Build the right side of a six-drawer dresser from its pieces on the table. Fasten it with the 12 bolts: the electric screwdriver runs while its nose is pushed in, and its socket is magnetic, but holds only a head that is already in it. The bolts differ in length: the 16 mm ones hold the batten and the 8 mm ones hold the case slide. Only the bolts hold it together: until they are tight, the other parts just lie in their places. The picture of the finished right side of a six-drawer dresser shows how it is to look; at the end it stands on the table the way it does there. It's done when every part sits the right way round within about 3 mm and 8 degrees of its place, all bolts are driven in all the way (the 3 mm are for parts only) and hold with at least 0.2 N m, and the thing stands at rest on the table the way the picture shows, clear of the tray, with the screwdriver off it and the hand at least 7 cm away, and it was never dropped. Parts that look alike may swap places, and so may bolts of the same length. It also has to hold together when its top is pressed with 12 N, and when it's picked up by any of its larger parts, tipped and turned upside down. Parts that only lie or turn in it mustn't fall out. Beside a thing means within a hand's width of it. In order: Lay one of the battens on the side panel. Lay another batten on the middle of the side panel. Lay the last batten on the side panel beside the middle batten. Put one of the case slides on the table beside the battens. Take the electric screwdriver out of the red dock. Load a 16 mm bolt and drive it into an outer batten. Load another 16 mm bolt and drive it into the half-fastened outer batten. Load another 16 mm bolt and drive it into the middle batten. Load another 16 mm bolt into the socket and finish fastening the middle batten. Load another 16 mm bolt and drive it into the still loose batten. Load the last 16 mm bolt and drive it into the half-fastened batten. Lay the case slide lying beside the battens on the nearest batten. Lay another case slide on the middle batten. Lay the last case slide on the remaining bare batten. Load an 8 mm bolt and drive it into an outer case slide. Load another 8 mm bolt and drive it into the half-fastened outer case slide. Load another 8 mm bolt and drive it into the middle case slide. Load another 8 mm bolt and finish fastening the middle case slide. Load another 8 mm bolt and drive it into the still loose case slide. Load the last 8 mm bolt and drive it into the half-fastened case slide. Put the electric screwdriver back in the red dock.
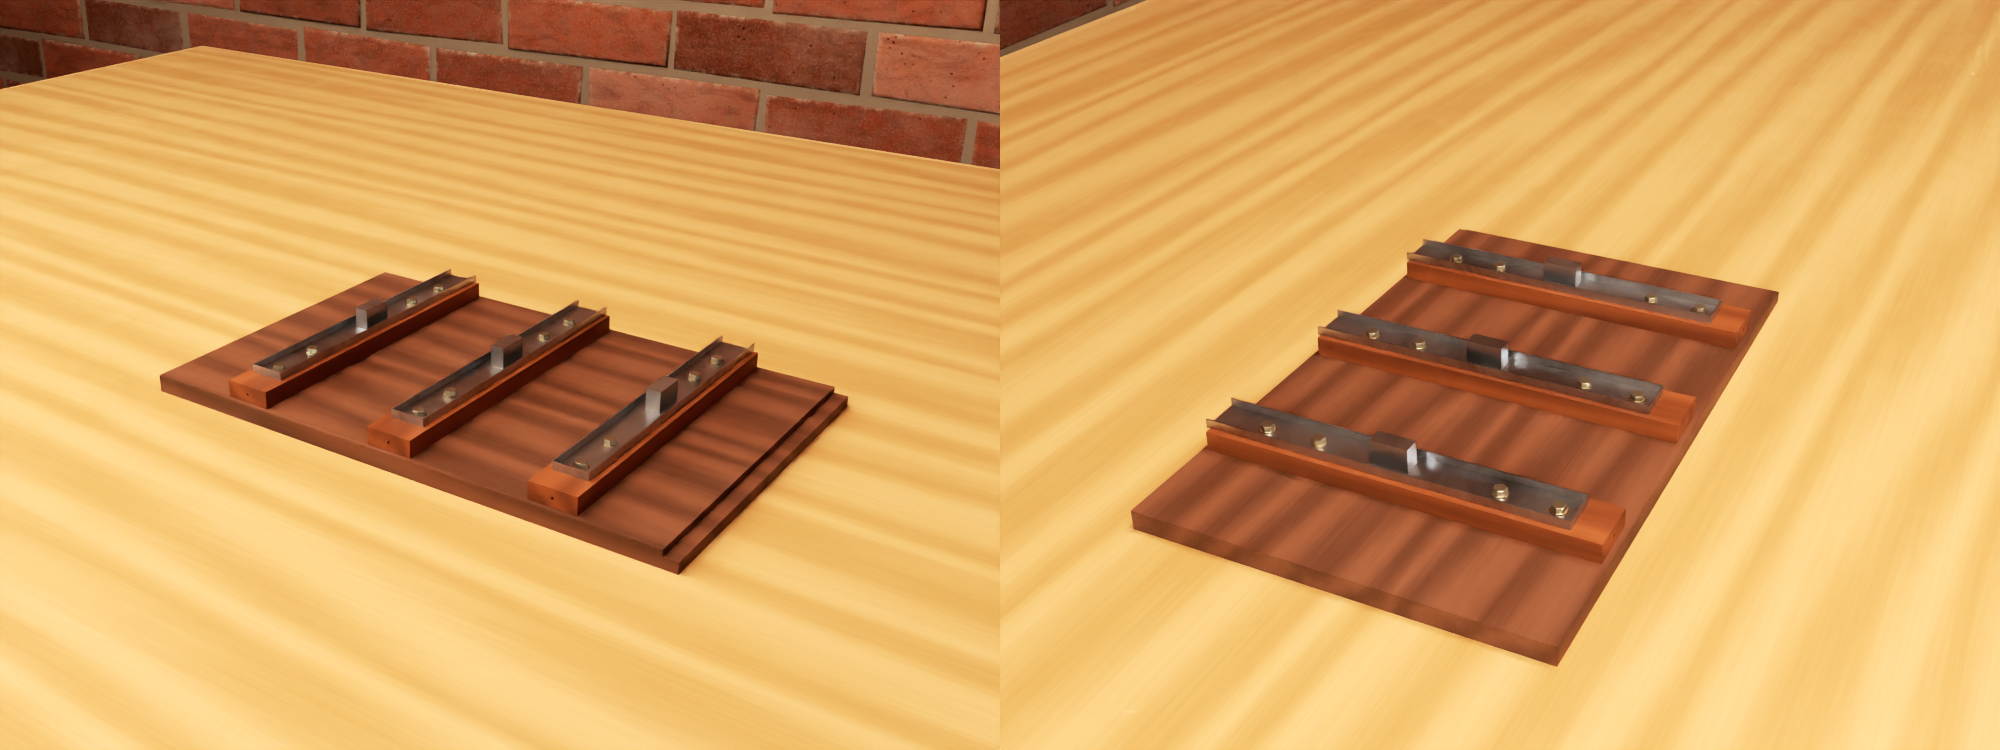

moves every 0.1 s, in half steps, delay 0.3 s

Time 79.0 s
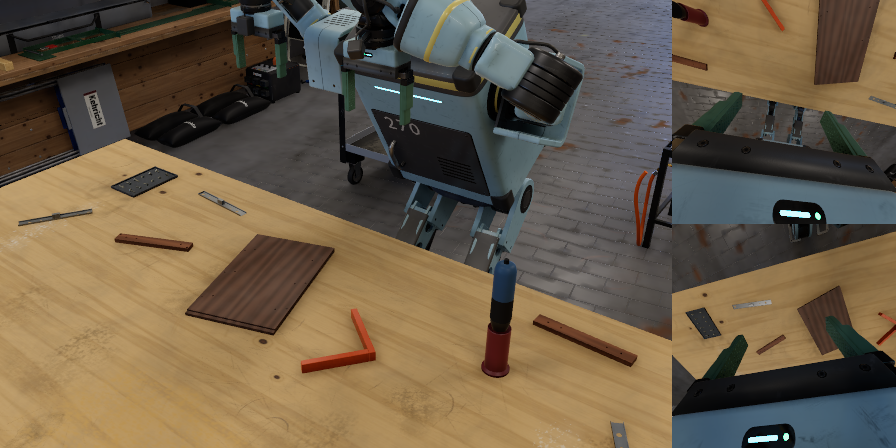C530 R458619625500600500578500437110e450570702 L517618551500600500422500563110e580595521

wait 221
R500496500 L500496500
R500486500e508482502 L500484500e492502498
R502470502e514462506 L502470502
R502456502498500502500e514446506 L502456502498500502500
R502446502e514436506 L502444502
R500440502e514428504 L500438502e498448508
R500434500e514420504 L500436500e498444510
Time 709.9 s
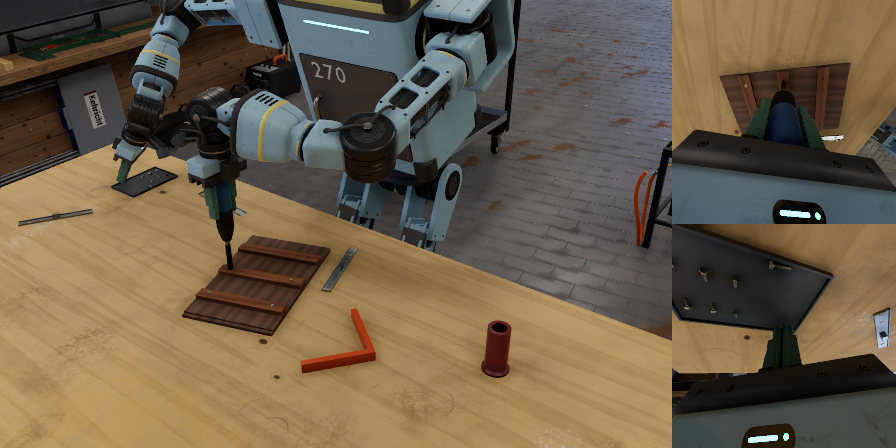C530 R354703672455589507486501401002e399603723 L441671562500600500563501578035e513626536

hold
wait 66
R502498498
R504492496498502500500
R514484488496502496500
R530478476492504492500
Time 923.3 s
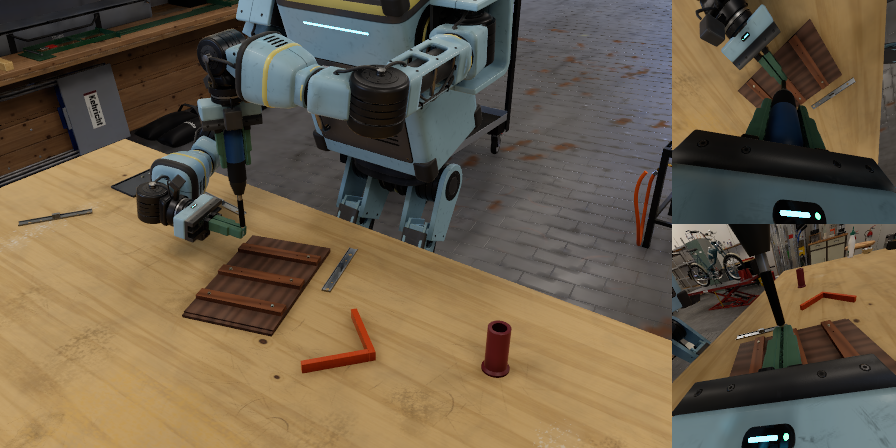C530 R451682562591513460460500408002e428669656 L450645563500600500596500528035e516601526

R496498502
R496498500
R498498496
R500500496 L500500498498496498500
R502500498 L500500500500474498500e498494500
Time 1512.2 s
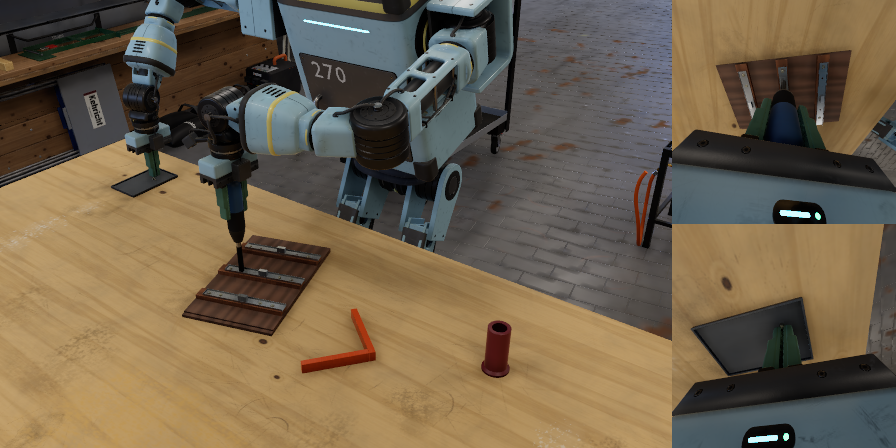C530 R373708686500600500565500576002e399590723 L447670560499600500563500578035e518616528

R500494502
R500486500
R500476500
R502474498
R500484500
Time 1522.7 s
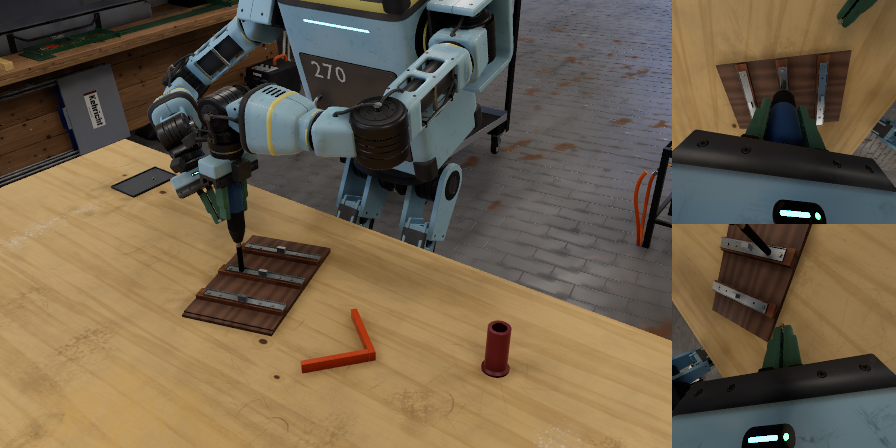C530 R436695589544579457412529463002e403648689 L447670560499600500563500578035e518616528

R539524445470468512500
R525528464480478508500
R512530482490488506500
R504528494496496502500
R502522498498500500500
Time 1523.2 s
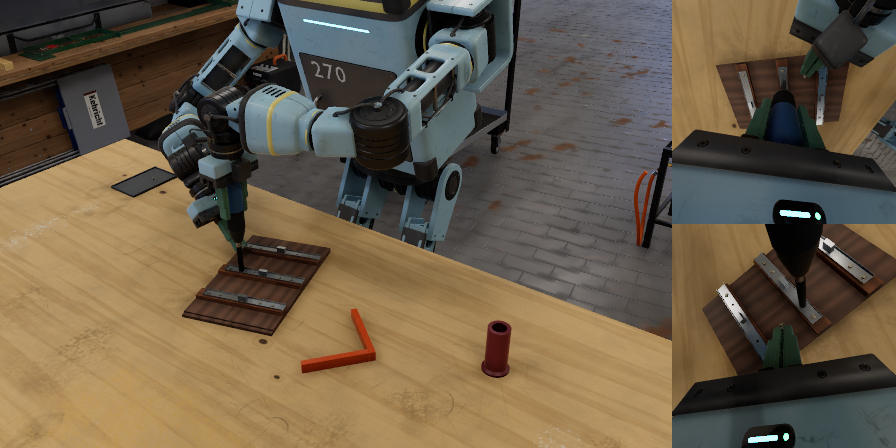C530 R447701572551571451429503430002e409656675 L447670560499600501563500578035e518616528

R500514500 L500496500
R500508502 L500494500
R500510502 L500490500
L500484500
L500482500
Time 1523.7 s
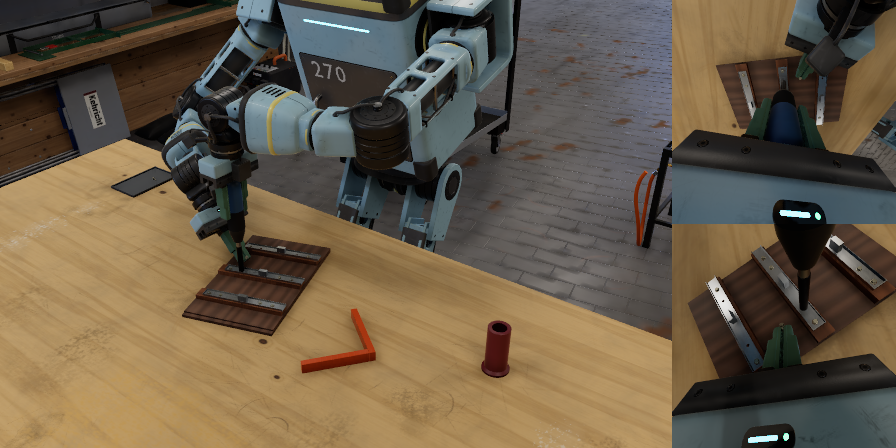C530 R448705571551570450430500428002e411658674 L447670560499600500563500578035e518616528

L500484500
L500486500
L500490498
L500494498
hold
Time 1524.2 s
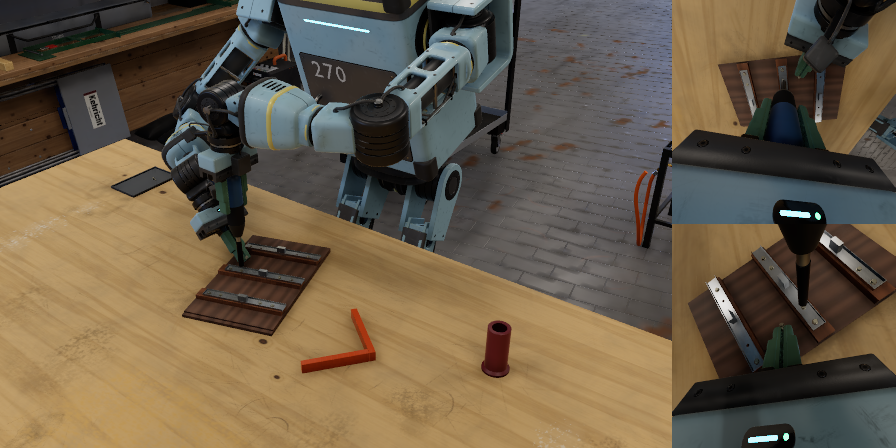C530 R448705571551570450430500428002e411658674 L447667560499600501563500578035e517614528

hold
hold
hold
hold
hold
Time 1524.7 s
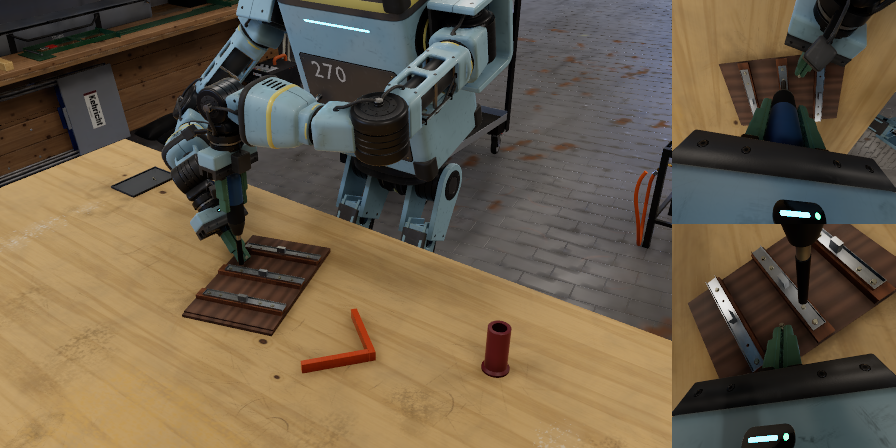C530 R448705571551570450430500428002e411658674 L447666560499600500563500578035e518614528

hold
hold
hold
hold
hold
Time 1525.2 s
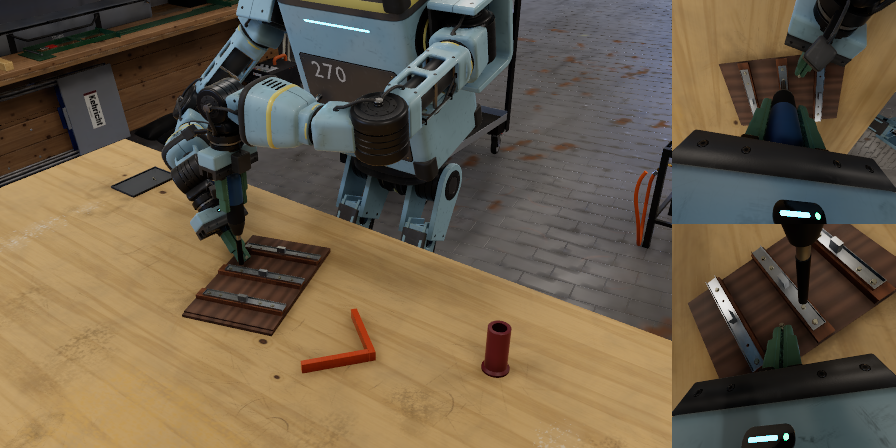C530 R448705571551570450430500428002e411658674 L447666560499600500563500578035e518614528

hold
hold
hold
hold
hold
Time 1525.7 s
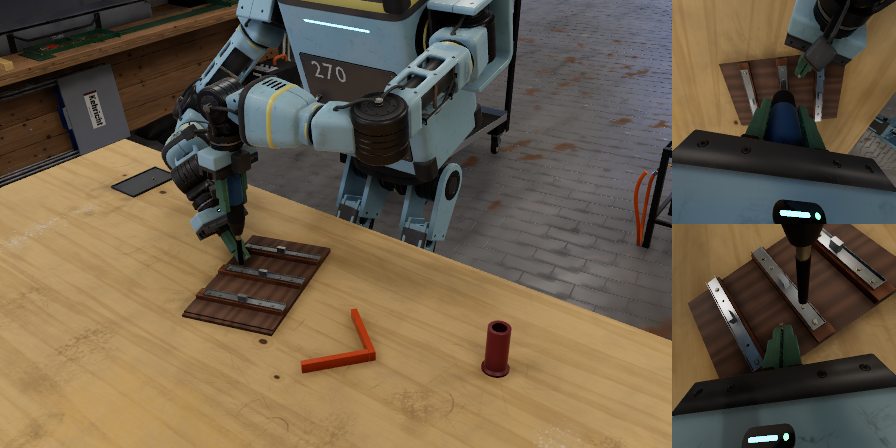C530 R448705571551570450430500428002e411658674 L447666560499600500563500578035e517614528

hold
hold
hold
hold
hold
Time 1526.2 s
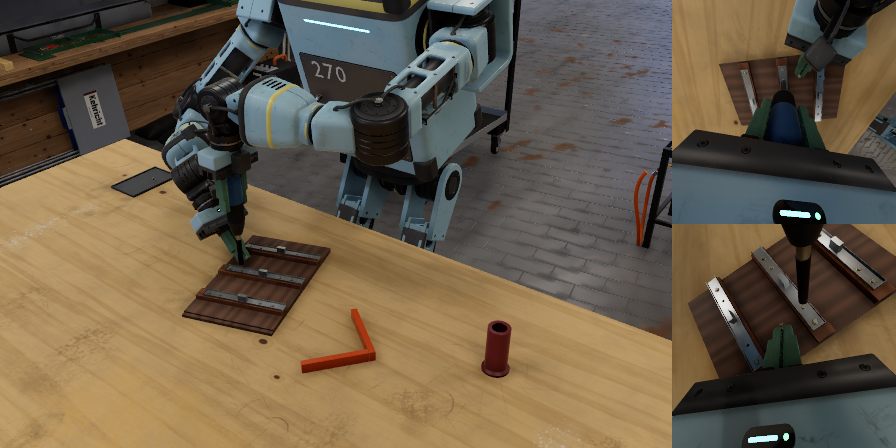C530 R448705571551570450430500428002e411658674 L447666560499600500563500578035e517614528

hold
hold
hold
hold
hold
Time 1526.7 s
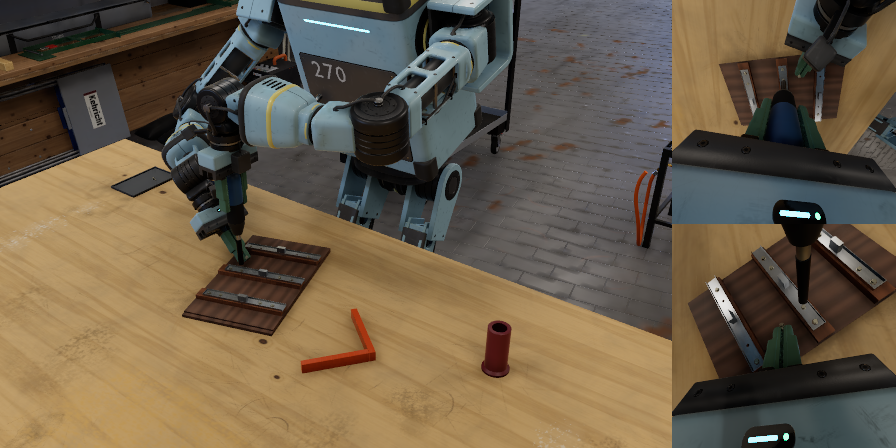C530 R448705571551570450430500428002e411658674 L447666560499600500563500578035e517614528

hold
hold
hold
hold
hold
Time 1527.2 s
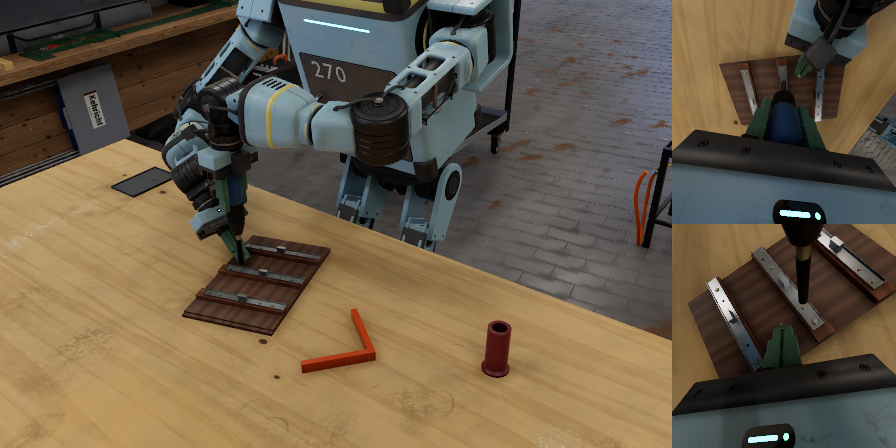C530 R448705571551570450430500428002e411658674 L447666560499600500563500578035e517614528

hold
hold
hold
hold
hold
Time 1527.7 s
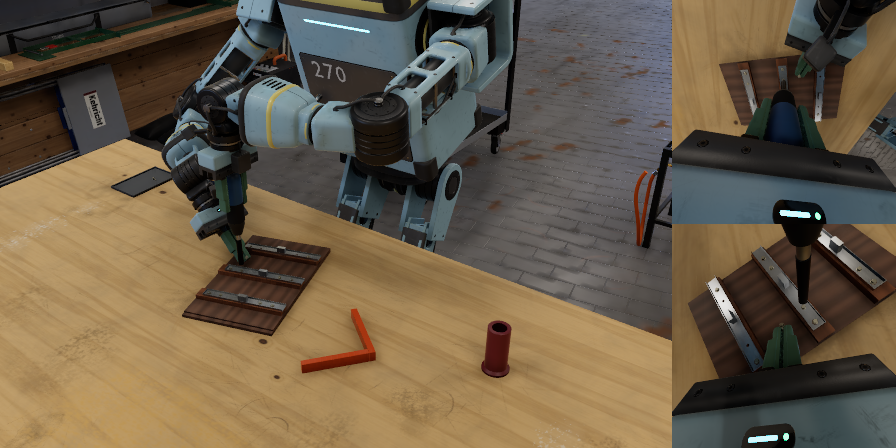C530 R448705571551570450430500428002e411658674 L447666560499600500563500578035e517614528

hold
hold
hold
hold
R500504502 L498492500
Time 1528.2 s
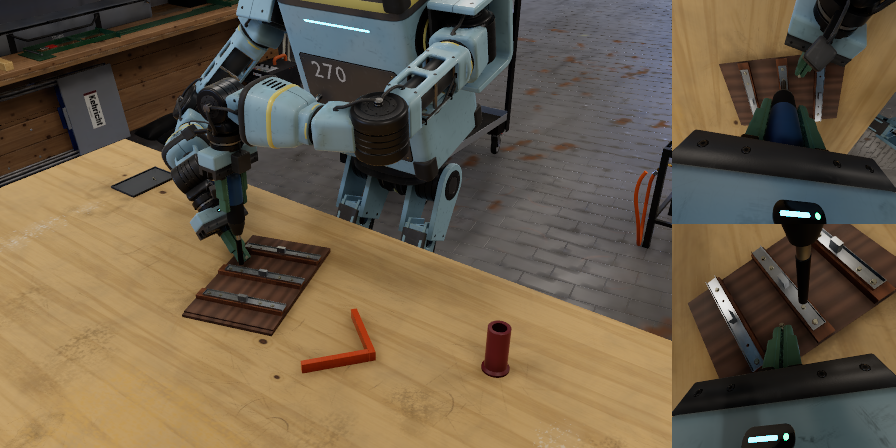C530 R448705571551570450430500428002e411658674 L447666560499600500563500578035e517614528

R500494502502500500500 L498484500
R500480500498496496500 L500468502500506500500
R502466492494492490500 L502454504500516500500
R506466486492488484500 L504444504500530500500
R508470482488484480500 L508438506500544500500
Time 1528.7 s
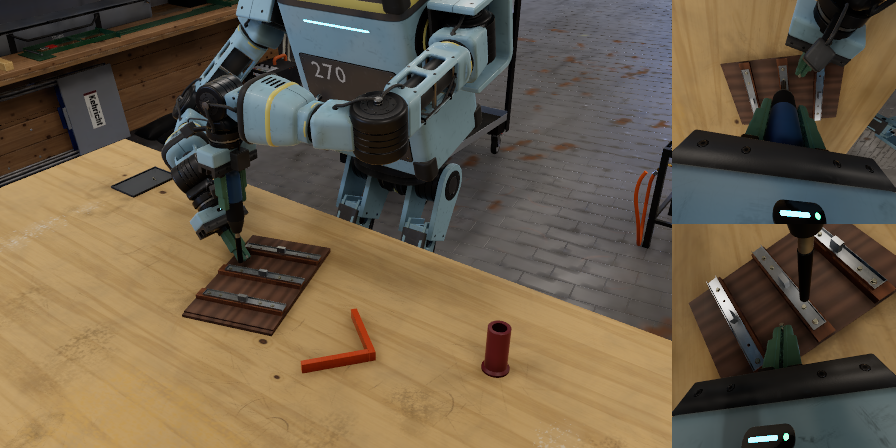C530 R448703570552569451431500428002e410657674 L447663560500600500564500577035e517612528

R506472478484482476500 L510438510500550500500
R508476476482480472500 L510444512500554500500
R508478476482480472500 L508460510500548500500
R506478476482480472500 L506472506500536500500
R506480478482482476500 L506488504500520500500
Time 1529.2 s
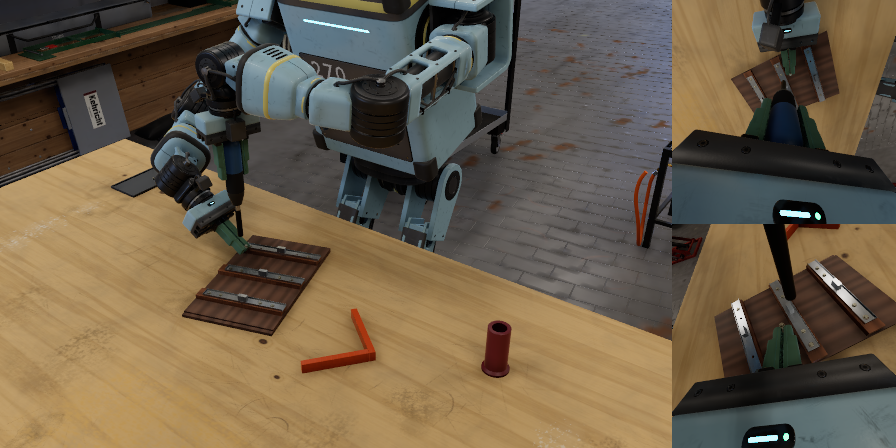C530 R450695565572551453443503418002e412658668 L449647562500600501589500545035e517604526

R506480482484484478500 L504498502500508500500
R504484488488488482500 L502502500500502500500
R500488492492494488500
R500492496496496494500 L500500500
hold
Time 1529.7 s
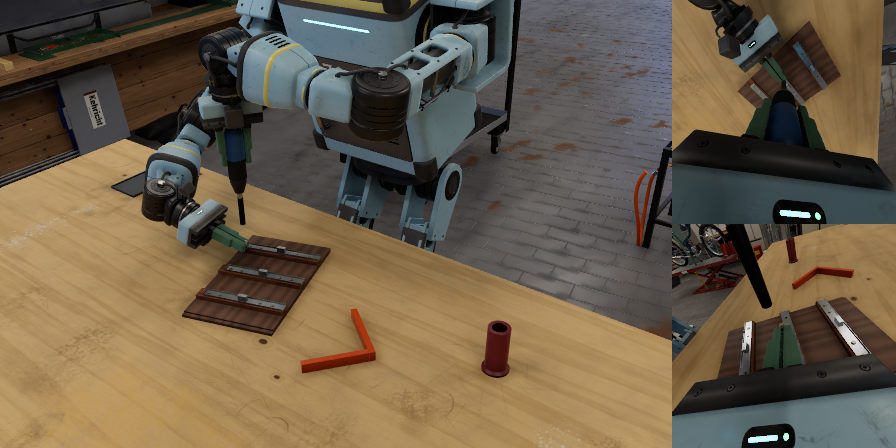C530 R451689560587528459457501410002e416661659 L450644563500600501596500528035e517602526

R502498500
hold
hold
hold
hold
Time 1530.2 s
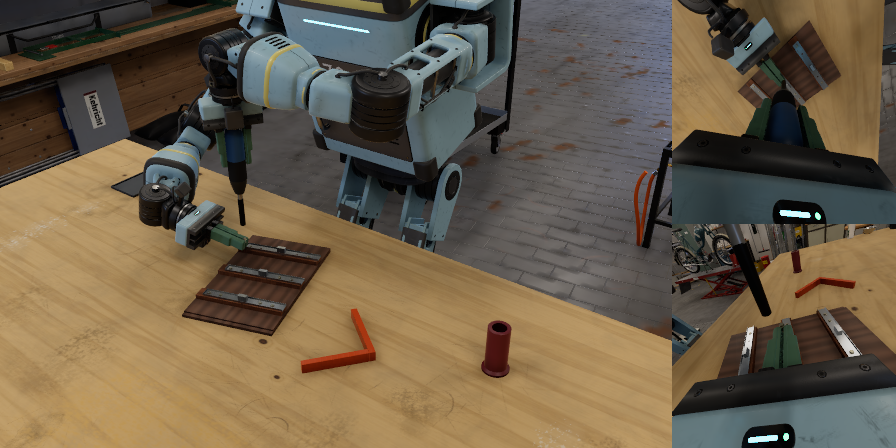C530 R451688559589523461459500409002e418661655 L450645563499600501596500528035e517603526

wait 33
R500498502
R498492506
R498486510
R496482514498500500500
R496480514
R498484510
R498488504
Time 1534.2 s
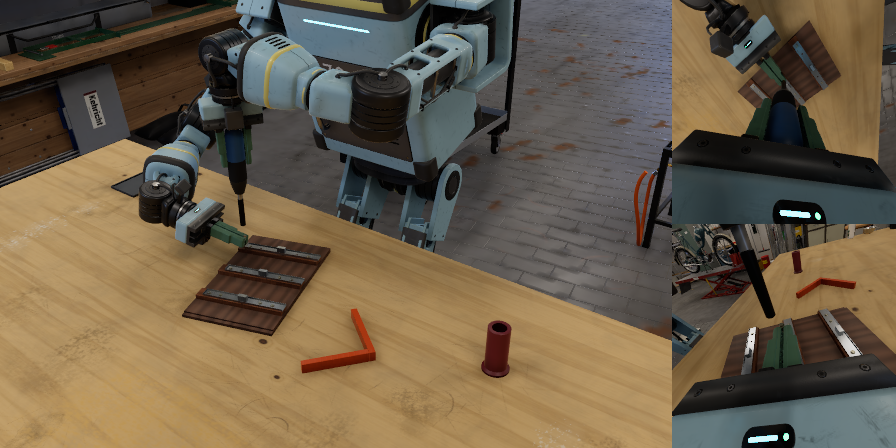C530 R451686561589523461459500409002e416661658 L450645563499600501596500528035e517603526

R500490502
R500492502
R500494500
R500494500
R500496498
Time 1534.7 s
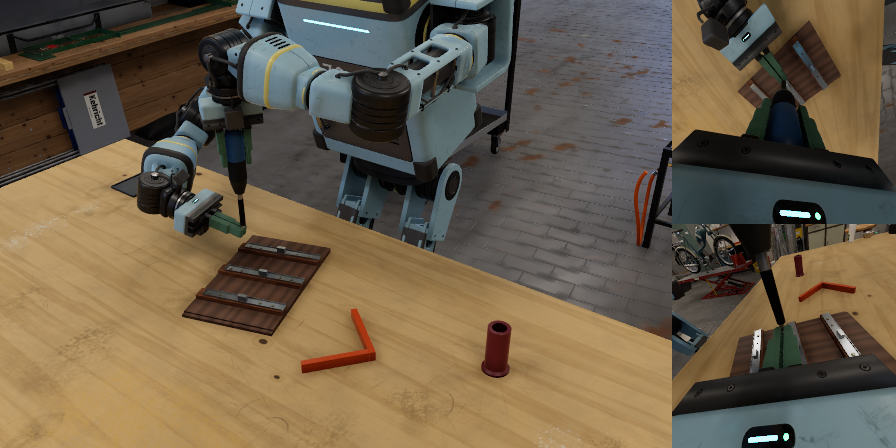C530 R450682563589523460459500409002e415660660 L450645563499600501596500528035e517603526

hold
R502498498
R504498498
R504498500
R502498504
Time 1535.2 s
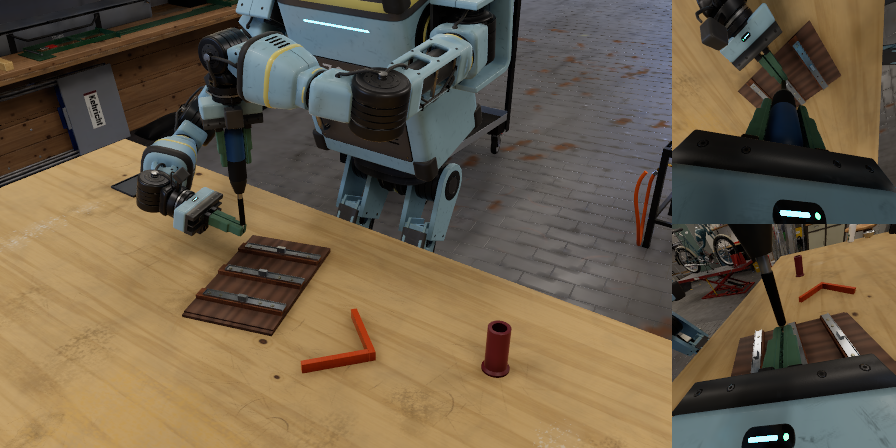C530 R450682563589523461459500409002e415660660 L450644563499600501596500528035e517602526

R500498504
R498498504
R496498500
R496498498
R498498496
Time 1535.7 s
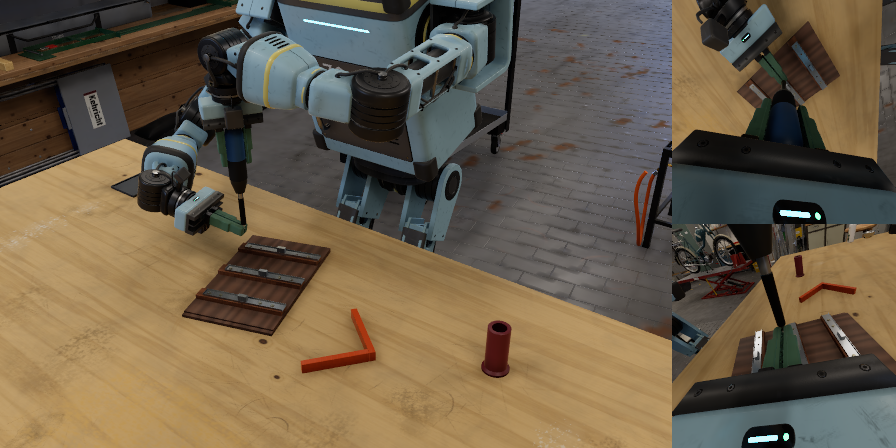C530 R451682563589523460459500409002e415660661 L450644563500600501596500528035e517603526

L500500500498494500500
L500500500500472500500e498494500
R502498502 L500500500500448498500
L498500500500436498500
L498500500500436500500
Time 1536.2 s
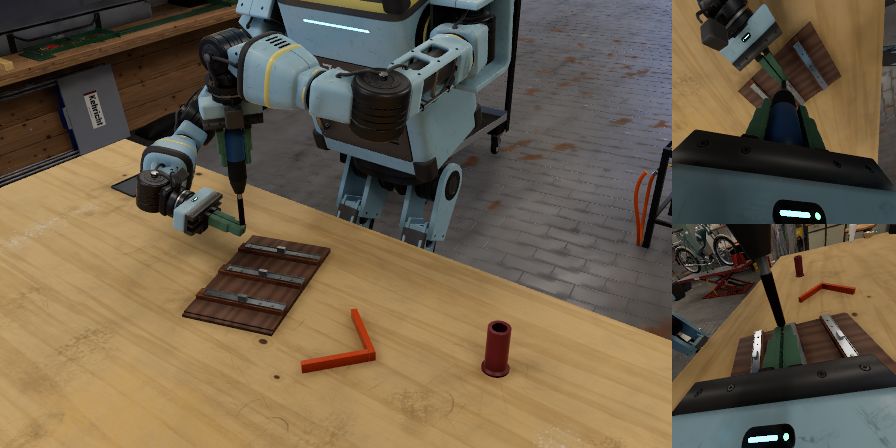C530 R450682563589523461459500409002e415660660 L450644563499600501596501530035e517603526

L498500500498436500500
L500500498500436500500
L500498498500436500500
L500498498500436500500e500498500
L498498500498436500500
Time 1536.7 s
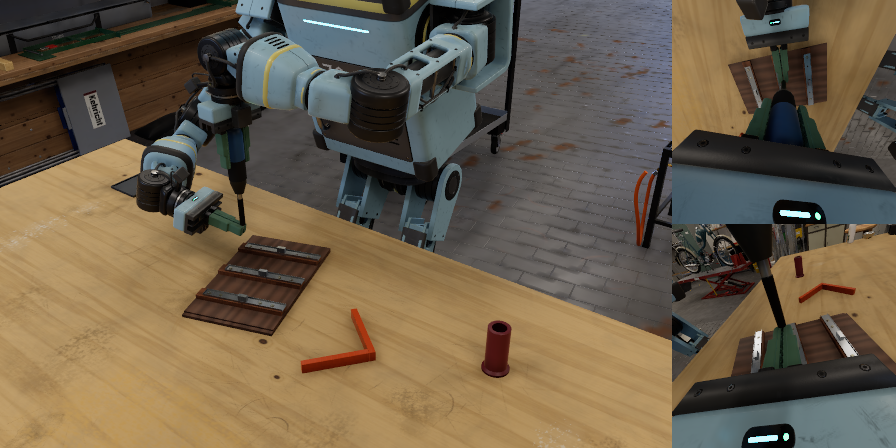C530 R450681563589523460459500409001e415660660 L450645563500600500561500580035e516603526

L500498500498442500500
L500498500500464500500
L500498498500488500500
hold
L500498500
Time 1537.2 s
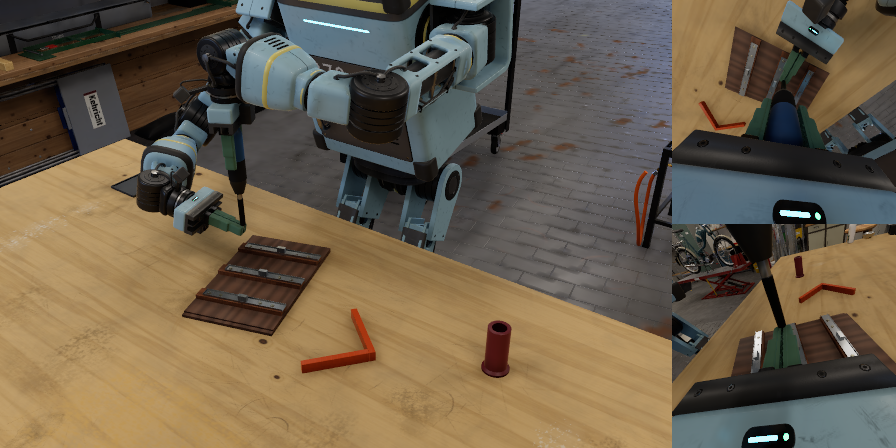C530 R450681563589523460459500409002e415660660 L449645563499600500509500600035e516604527

hold
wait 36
R500496502
L500498500498504500500
R500496500 L500498500498522500500
R500498500500500500514 L502500500498534500500
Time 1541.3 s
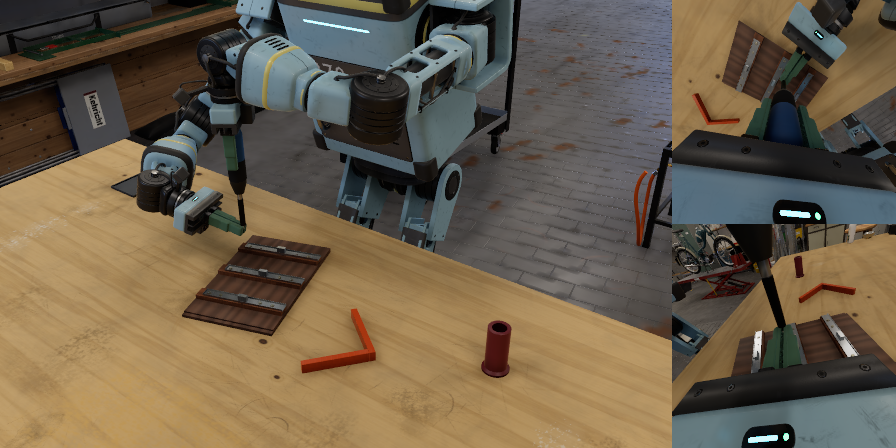C530 R450681563589523460459500409002e415660660 L449645563500600500507500600035e516604527

R500498500500500500507 L502500500498524500500
R500500500
hold
R500500502500500500497
hold
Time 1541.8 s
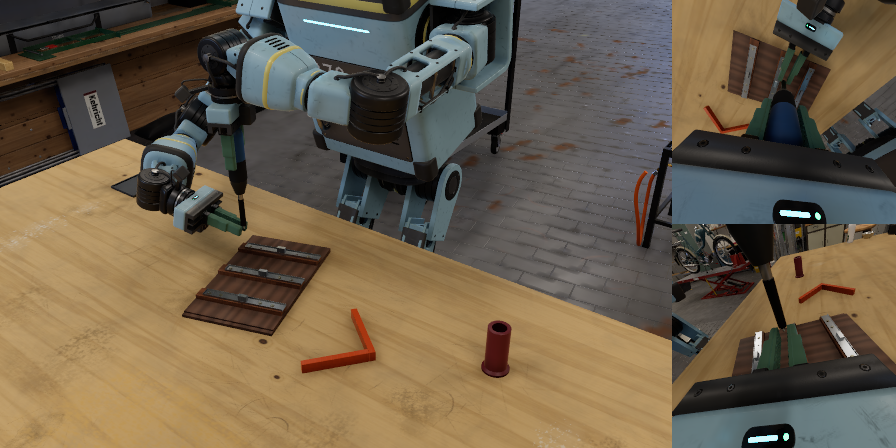C530 R450681563589523460459500409010e415660660 L450645563500600499524501597035e516604527

hold
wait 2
R498502502
R490502506
R476504514504500500500 L500498498
R464504521510502500500 L504498498
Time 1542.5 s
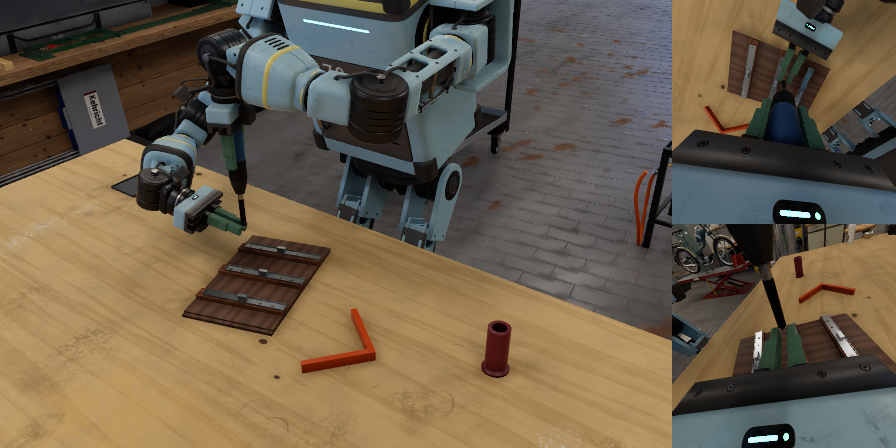C530 R450681563589523460459500409009e415660660 L450645563500600500524500597035e516604527

R456504533520506500505 L510502504498504498500
R453504545532510500500 L520508512500512500500
R455508553544514499500 L538522521500520500500
R459510559552518499500 L552532529500528498500
R463512561554520499500 L561540535502532498500e530522486
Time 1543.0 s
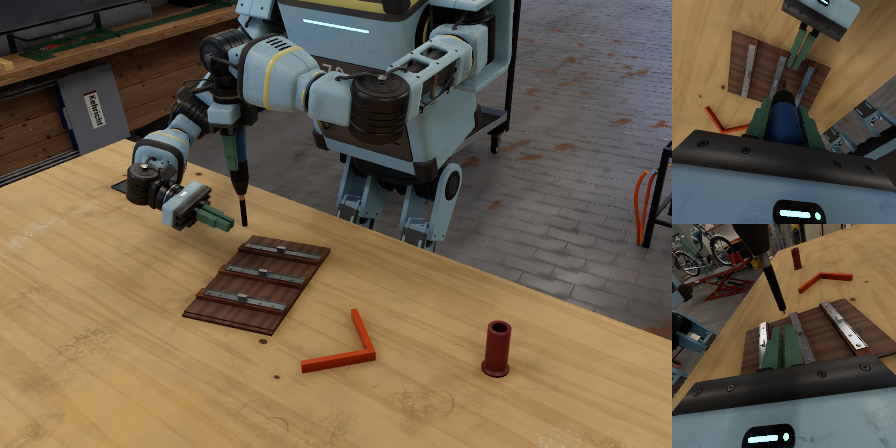C530 R441682571587529460455513412008e409657667 L452646564499600499528501596035e518605526

R461512563556522501500 L565542539502534498500
R461512563554524501500 L561542537500534498500
R461512563554526501500 L552542529500528498500
R463510563554528501500 L536538519500518498500
R463510561552530501500 L520532510500510500500
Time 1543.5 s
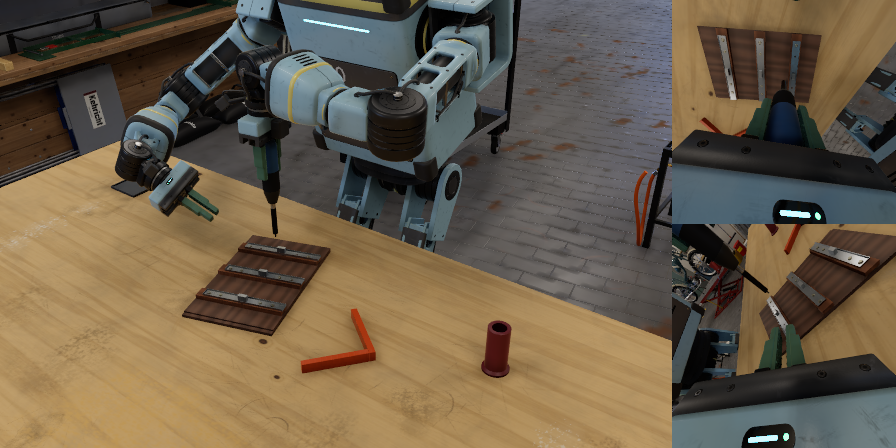C530 R430685588580548463440553440008e401647683 L468657573500600499555501583035e525611523

R463512561550532503500 L508524506500506500500
R463512563548534503500 L502514502
R463510563546536503500 L500506500
R461510563546538505500 L500504500
R461508563546540505500
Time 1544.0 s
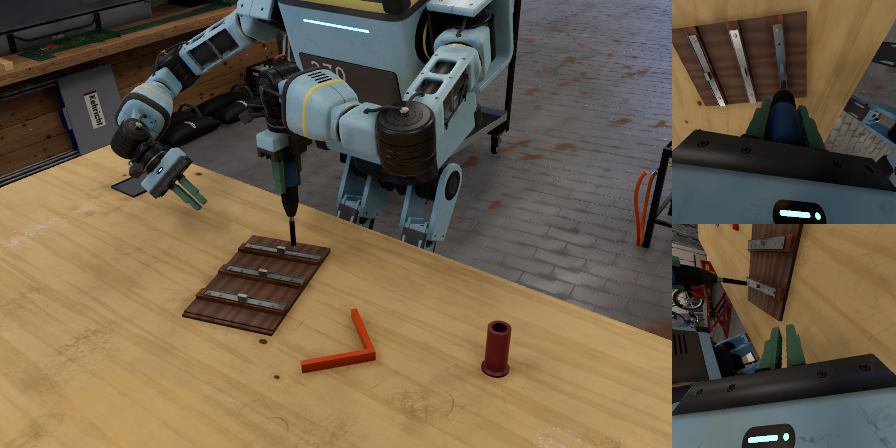C530 R420688605569565468429570491008e396635696 L473665576500600499563500577035e528616522

R463508563544542505500
R461510565542544507500
R461512563540544507500
R459510563538546507500
R459510563536546509500
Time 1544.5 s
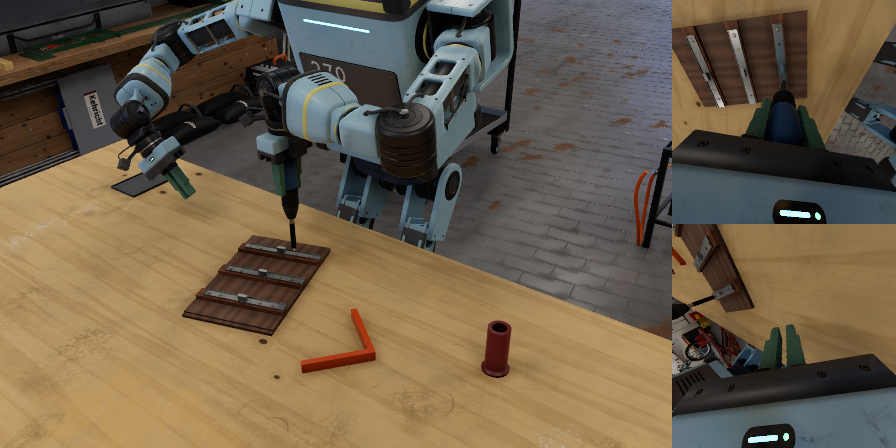C530 R410691623555580475434560546008e395622708 L473666576500600499563500577035e528617522

R459510563534546510500
R459512563532550510500
R459510565530550510500
R459510567528552512500
R459510565526552512500
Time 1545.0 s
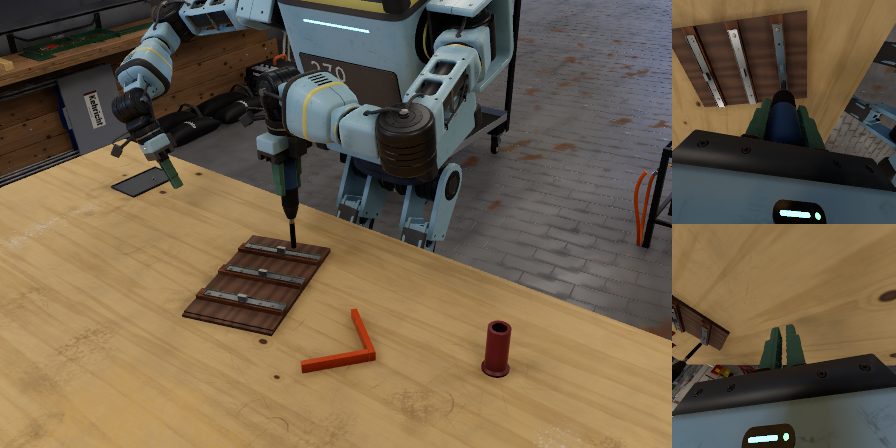C530 R399694640538591482462533586008e396610717 L473666576500600499563500577035e528617522

R459510565524552512500
R457508565522554514500
R461506565520556516500
R461506565518556516500
R461508561516554516500
